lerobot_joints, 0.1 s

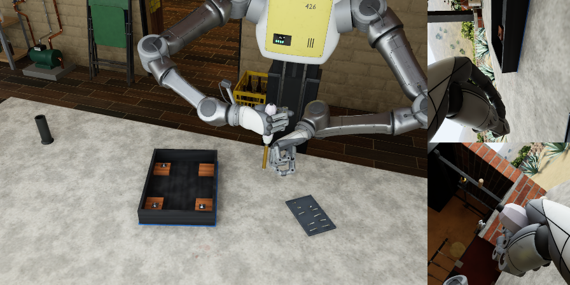R joints 59 47 -80 101 25 27 132, 562 63 333, -56 83 4, 83 56 3, 0, tips 23 65 114, 22 44 70, 6 43 69, -11 39 64. L joints 42 45 -85 118 -24 -57 28, 579 67 115, 79 21 -58, -30 95 -8, 0, tips 19 -47 122, 21 -54 123, 7 -47 73, -11 -45 65. Torso joints 753. Base. Camera 1455 127 863, -77 -25 -59, -32 95 0
{"right_j1.pos": 59.2, "right_j2.pos": 46.6, "right_j3.pos": -80.5, "right_j4.pos": 100.7, "right_j5.pos": 24.6, "right_j6.pos": 27.4, "right_j7.pos": 132.0, "right_grip.pos": 0, "right_thumb_x.pos": 22.8, "right_thumb_y.pos": 65.3, "right_thumb_z.pos": 114.2, "right_index_x.pos": 21.8, "right_index_y.pos": 43.9, "right_index_z.pos": 69.7, "right_middle_x.pos": 5.6, "right_middle_y.pos": 43.2, "right_middle_z.pos": 69.3, "right_ring_x.pos": -10.7, "right_ring_y.pos": 39.4, "right_ring_z.pos": 64.3, "left_j1.pos": 42.3, "left_j2.pos": 44.9, "left_j3.pos": -85.0, "left_j4.pos": 117.5, "left_j5.pos": -24.2, "left_j6.pos": -57.0, "left_j7.pos": 28.1, "left_grip.pos": 0, "left_thumb_x.pos": 19.1, "left_thumb_y.pos": -46.6, "left_thumb_z.pos": 121.6, "left_index_x.pos": 21.3, "left_index_y.pos": -54.1, "left_index_z.pos": 123.0, "left_middle_x.pos": 7.0, "left_middle_y.pos": -46.8, "left_middle_z.pos": 72.6, "left_ring_x.pos": -10.9, "left_ring_y.pos": -44.6, "left_ring_z.pos": 65.0, "t1.pos": 753.4, "forward.pos": 0.0, "left.pos": 0.0, "turn_left.pos": 0.0}

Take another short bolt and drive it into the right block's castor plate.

{"right_j1.pos": 52.9, "right_j2.pos": 51.8, "right_j3.pos": -76.0, "right_j4.pos": 104.9, "right_j5.pos": 25.1, "right_j6.pos": 24.9, "right_j7.pos": 128.7, "right_grip.pos": 0, "right_thumb_x.pos": 23.8, "right_thumb_y.pos": 69.0, "right_thumb_z.pos": 112.0, "right_index_x.pos": 22.8, "right_index_y.pos": 50.1, "right_index_z.pos": 61.9, "right_middle_x.pos": 5.2, "right_middle_y.pos": 50.3, "right_middle_z.pos": 63.5, "right_ring_x.pos": -10.8, "right_ring_y.pos": 46.6, "right_ring_z.pos": 56.7, "left_j1.pos": 44.3, "left_j2.pos": 47.4, "left_j3.pos": -82.5, "left_j4.pos": 120.1, "left_j5.pos": -7.5, "left_j6.pos": -59.1, "left_j7.pos": 32.0, "left_grip.pos": 0, "left_thumb_x.pos": 18.0, "left_thumb_y.pos": -43.0, "left_thumb_z.pos": 122.6, "left_index_x.pos": 19.4, "left_index_y.pos": -58.4, "left_index_z.pos": 124.0, "left_middle_x.pos": 7.0, "left_middle_y.pos": -47.2, "left_middle_z.pos": 78.9, "left_ring_x.pos": -10.9, "left_ring_y.pos": -43.8, "left_ring_z.pos": 70.4, "t1.pos": 754.2, "forward.pos": 0.0, "left.pos": 0.0, "turn_left.pos": 0.0}
